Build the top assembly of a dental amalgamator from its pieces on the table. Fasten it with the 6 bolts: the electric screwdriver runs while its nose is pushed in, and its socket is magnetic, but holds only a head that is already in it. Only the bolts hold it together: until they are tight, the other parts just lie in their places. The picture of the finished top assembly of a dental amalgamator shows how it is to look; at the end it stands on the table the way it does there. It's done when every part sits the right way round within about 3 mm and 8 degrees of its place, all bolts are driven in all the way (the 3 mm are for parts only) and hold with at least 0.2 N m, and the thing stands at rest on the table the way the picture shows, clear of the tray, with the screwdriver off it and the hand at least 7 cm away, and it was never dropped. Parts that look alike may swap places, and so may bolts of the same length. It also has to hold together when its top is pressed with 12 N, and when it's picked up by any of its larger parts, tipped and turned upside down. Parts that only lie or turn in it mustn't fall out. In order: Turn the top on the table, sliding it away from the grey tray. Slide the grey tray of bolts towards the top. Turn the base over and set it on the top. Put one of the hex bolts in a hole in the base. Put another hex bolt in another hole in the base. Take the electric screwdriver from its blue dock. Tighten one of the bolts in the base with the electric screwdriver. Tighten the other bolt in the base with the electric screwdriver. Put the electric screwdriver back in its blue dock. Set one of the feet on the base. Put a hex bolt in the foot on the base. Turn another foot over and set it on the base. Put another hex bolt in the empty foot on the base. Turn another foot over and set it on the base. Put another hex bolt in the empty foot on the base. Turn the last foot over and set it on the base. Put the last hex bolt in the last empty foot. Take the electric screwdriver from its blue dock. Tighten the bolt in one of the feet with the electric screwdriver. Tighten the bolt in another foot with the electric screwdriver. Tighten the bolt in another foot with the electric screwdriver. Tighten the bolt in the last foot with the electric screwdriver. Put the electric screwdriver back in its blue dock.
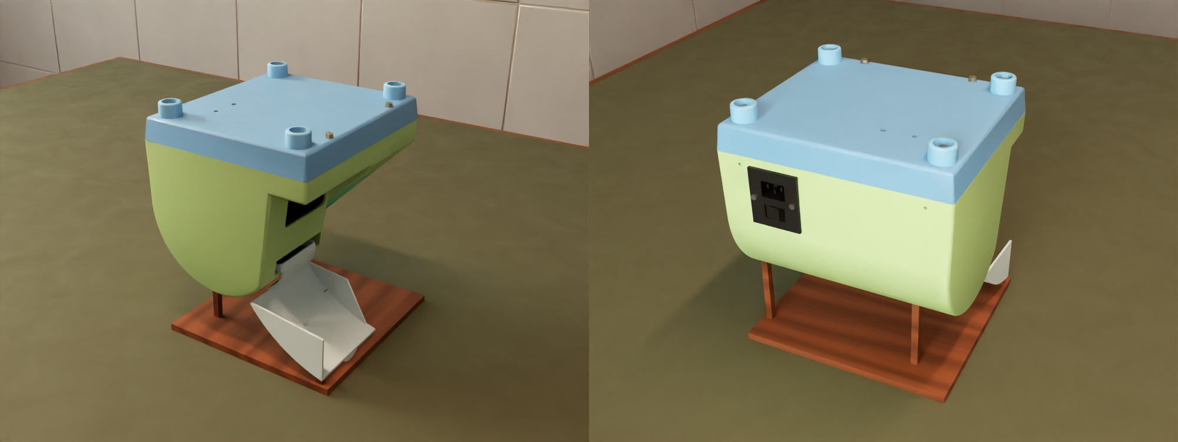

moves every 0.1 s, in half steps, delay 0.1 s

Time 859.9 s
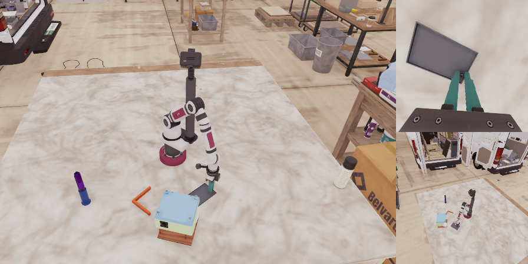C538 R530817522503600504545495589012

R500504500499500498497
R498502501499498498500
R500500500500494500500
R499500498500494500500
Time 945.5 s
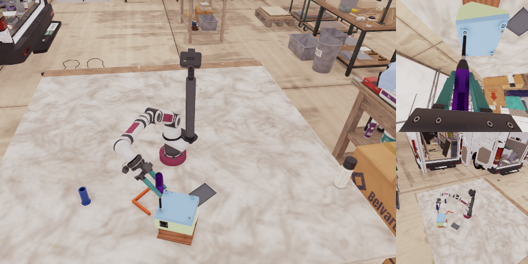C538 R473736449565570470542499591030

R511504510
R509510509
R505518506
R503524505
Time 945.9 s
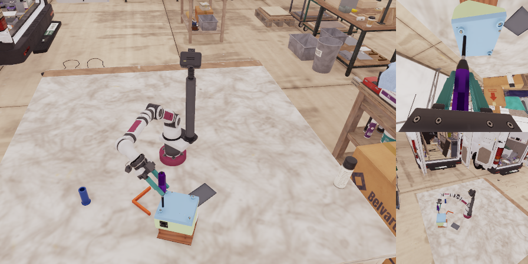C538 R475737452565570470542499591030

R502526504
R500518500
R497508497
hold
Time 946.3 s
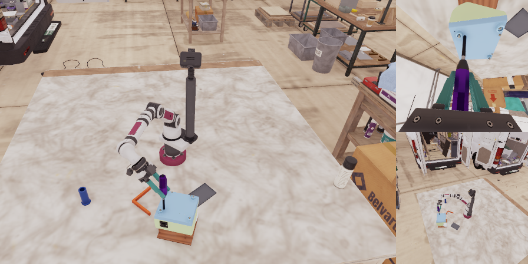C538 R476742452565570470542499591030

R497498499
R497498499
R497498497
hold
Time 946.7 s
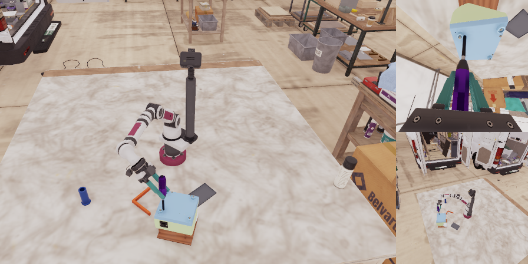C538 R475743452565570470542499591030

R499498498
R498496496
R497498497
hold
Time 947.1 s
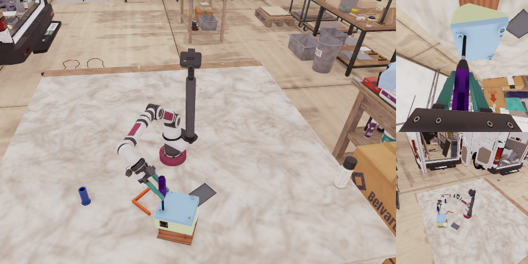C538 R475742451565570471542499591030

R497498499
hold
R497498497
hold
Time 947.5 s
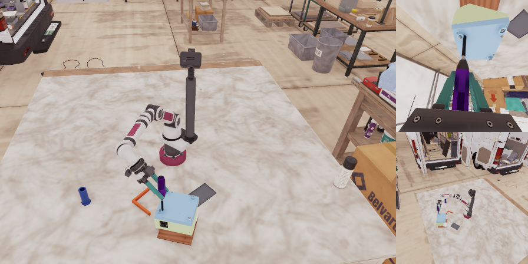C538 R474742451565570470542499591030

R497498499
R497498499
R497498497
hold
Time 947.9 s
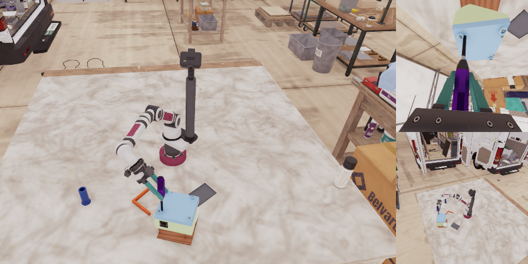C538 R474742450565570470542499591030

R497498497
hold
hold
R499500498
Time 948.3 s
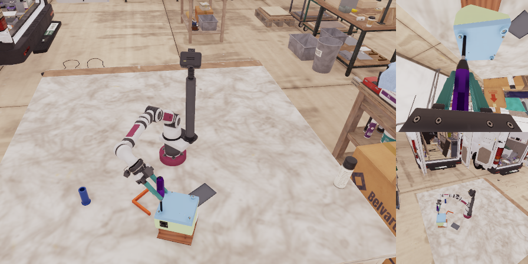C538 R473742450565570470542499591030

R497498497
hold
R497498499
hold
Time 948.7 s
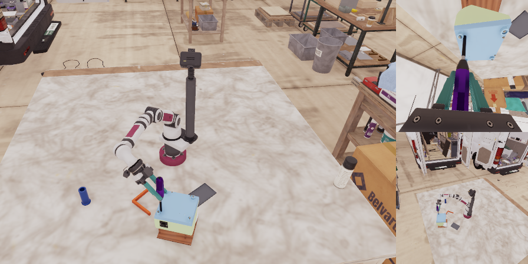C538 R473742450565570471542499591030

hold
R501492502
R503482503
R503476501
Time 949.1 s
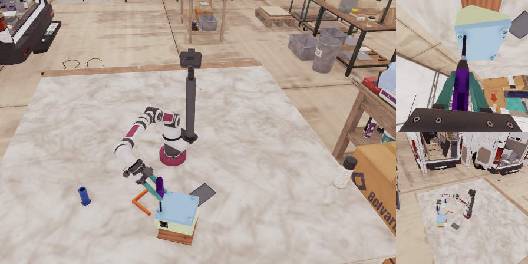C538 R473742450565570470542499591030

R499476498
R496480495
R495486494
R493490494
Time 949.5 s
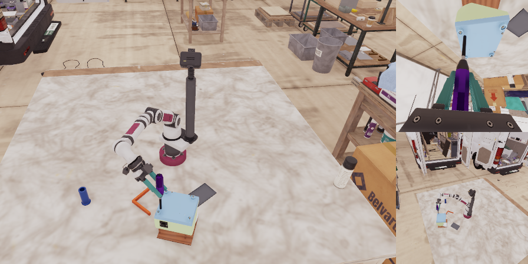C538 R473737449565570471542499591030

R492492493
R492492493
R493494494
R494494496
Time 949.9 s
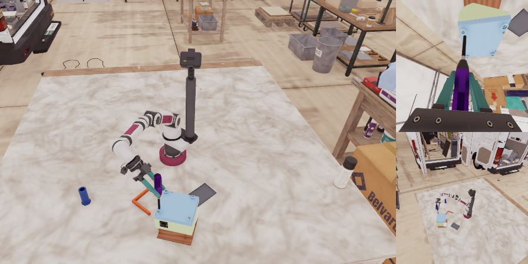C538 R471736448565570471542499591030

R496496495
hold
R499498498
hold
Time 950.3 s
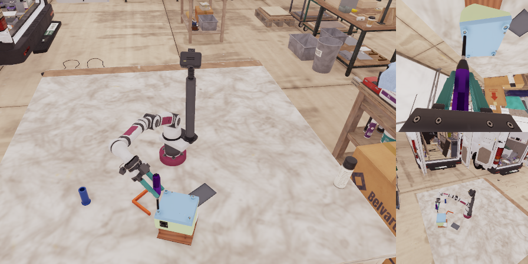C538 R470735447565570470542499591030

hold
hold
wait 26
R500502500
R498510501
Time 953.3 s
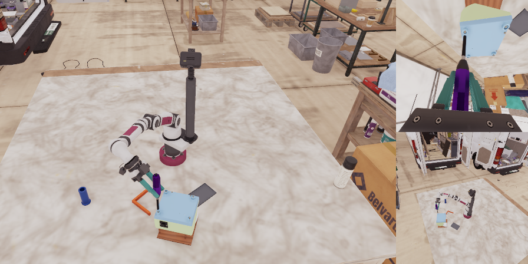C538 R470735447565570470542499591030

R497514499
R499516498
R500512500
R500508500
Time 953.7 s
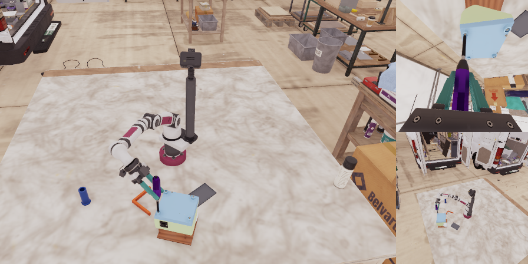C538 R470738447565570471542499591030

R500504500
hold
R500502500
hold
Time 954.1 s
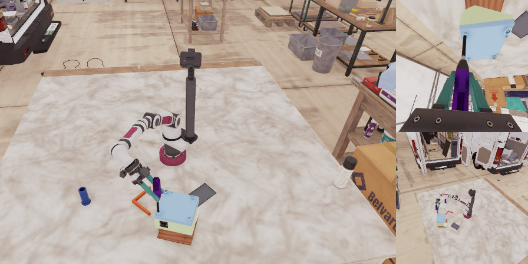C538 R470739447565570470542499591030

hold
R500502500
R500504500
hold
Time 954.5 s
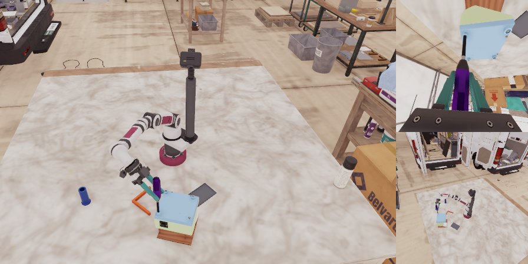C538 R470739447565570470542499591030

hold
hold
hold
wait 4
R500506500
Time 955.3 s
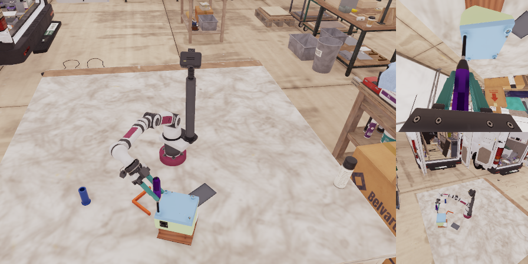C538 R470740447565570470542499591030

R500510500
R499510498
R499510498
R499510498
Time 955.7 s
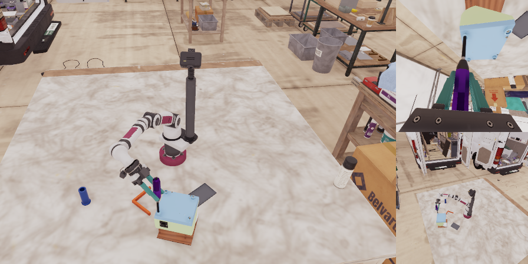C538 R470740447565570470542499591030

hold
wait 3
R499508498
R499510498
hold
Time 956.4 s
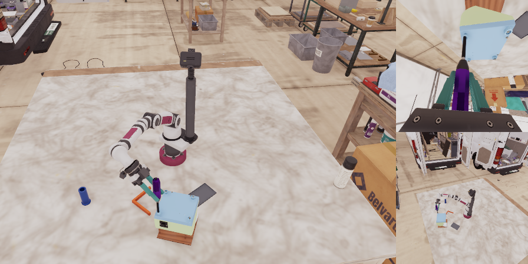C538 R470740447566569470542499591030

R501510497
hold
R502510499
hold
hold
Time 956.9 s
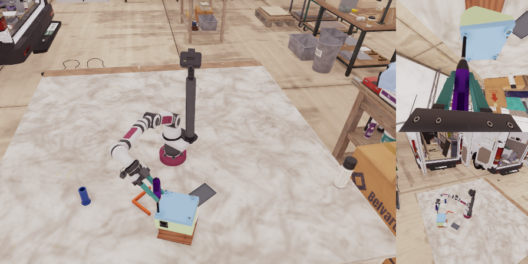C538 R470740447565570470542499591030

R500510500
hold
hold
R499512498
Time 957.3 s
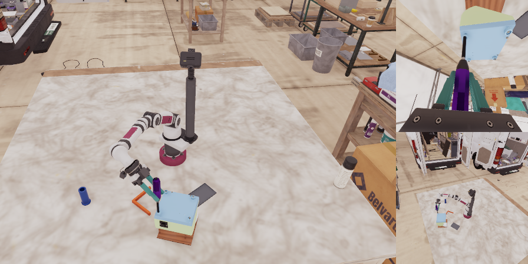C538 R470740447565569470542500591030

hold
hold
hold
R502514499
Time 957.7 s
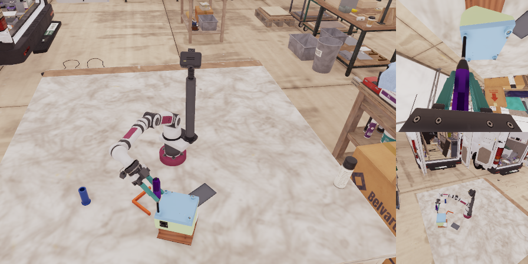C538 R470740447566569470542499591030

hold
hold
hold
hold
hold
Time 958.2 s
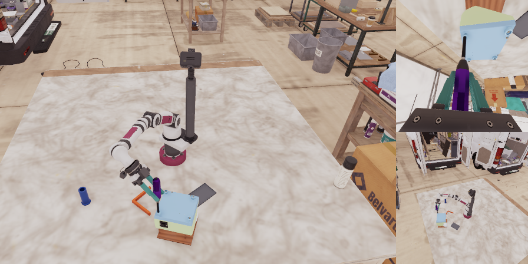C538 R470741447565569470542500591030

hold
R499516498
hold
hold
hold
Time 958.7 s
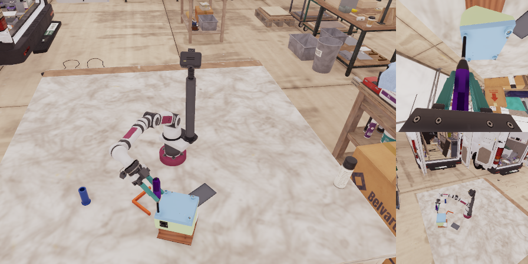C538 R470741447566569470542500591030

hold
hold
hold
R500518500
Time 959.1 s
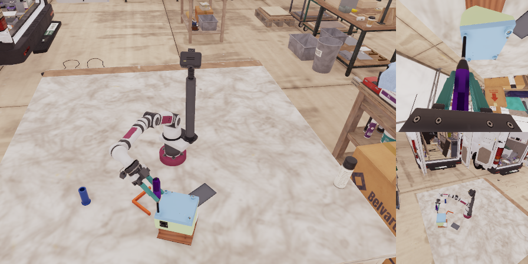C538 R470741447566569470542500591030

hold
R500498500500500500500
hold
R502504499501500502500
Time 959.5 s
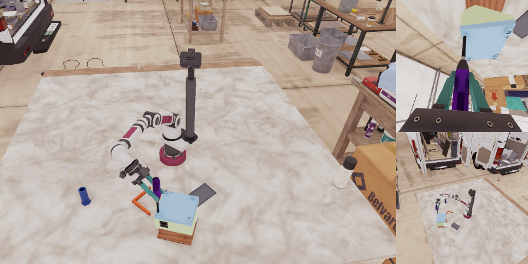C538 R470740447566569470542500591030

hold
hold
hold
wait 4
R499504498
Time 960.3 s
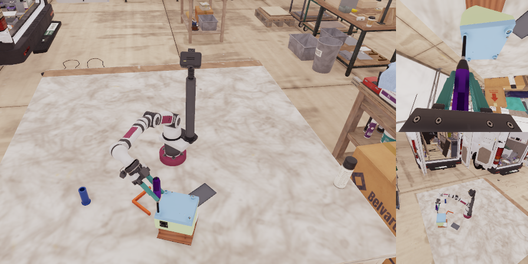C538 R470740447565569470542500591030

R500496500
R498488501
R498484501
R500482500
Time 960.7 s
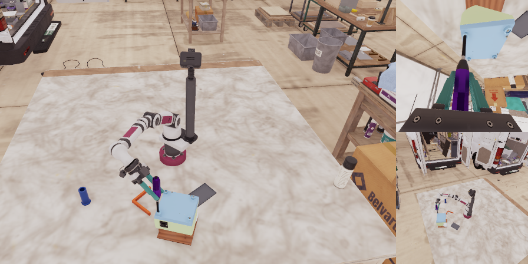C538 R470738447565570470542500591030

R499484498
R499484498
R500486500500500500500
R500490500
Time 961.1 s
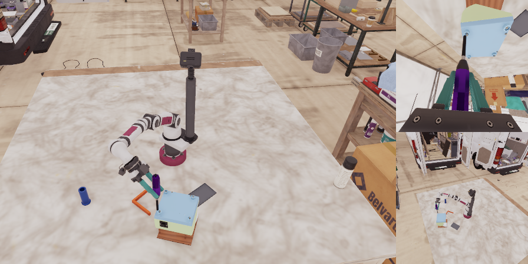C538 R470735446565570470542500591030

hold
hold
hold
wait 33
R503500501
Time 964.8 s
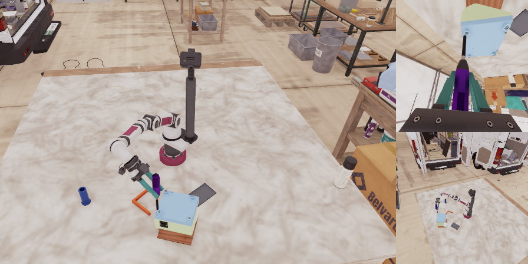C538 R470734446565570470542500591030

R508502503
R513502505
R514502507
R514502507
